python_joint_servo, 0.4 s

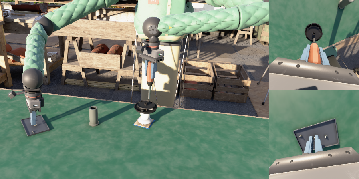R joints 54 51 -69 79 63 -76 78, 853 -480 28, 8 -9 -99, -77 -64 0, 7. L joints 87 32 -99 112 83 -81 41, 676 18 241, 1 0 -100, -64 -77 0, 29. Torso joints 776. Base. Camera 1753 144 668, -89 -16 -42, -19 98 3
right.servo_j([0.943, 0.890, -1.208, 1.380, 1.093, -1.325, 1.357])
right.gripper.move(0.007)
left.servo_j([1.515, 0.566, -1.721, 1.962, 1.443, -1.415, 0.716])
left.gripper.move(0.029)
torso.move(0.776)
base.move(0.000, 0.000, 0.000)

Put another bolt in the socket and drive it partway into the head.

right.servo_j([0.943, 0.890, -1.208, 1.379, 1.093, -1.324, 1.357])
right.gripper.move(0.009)
left.servo_j([1.509, 0.567, -1.724, 1.961, 1.436, -1.411, 0.716])
left.gripper.move(0.000)
